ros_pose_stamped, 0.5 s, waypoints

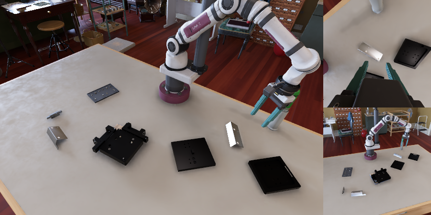R 88 434 155, 7 -15 -99, 53 84 -9, 50. Camera 693 424 652, -59 -43 -68, -60 80 1
pose: {position: {x: 0.0881, y: 0.4336, z: 0.1549}, orientation: {x: 0.274, y: 0.958, z: -0.062, w: 0.054}}
gripper: {position: 0.0500}

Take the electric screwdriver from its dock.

pose: {position: {x: -0.0281, y: 0.5058, z: 0.1726}, orientation: {x: 0.178, y: 0.979, z: 0.020, w: -0.100}}
